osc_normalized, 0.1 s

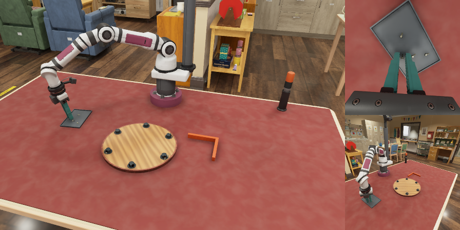R 317 -378 23, -15 9 -98, 51 86 0, 12. Camera 1225 368 724, -81 -22 -54, -27 96 1

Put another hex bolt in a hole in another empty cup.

[0.000, 0.000, -0.003, 0.000, 0.000, -0.007, 0.71]
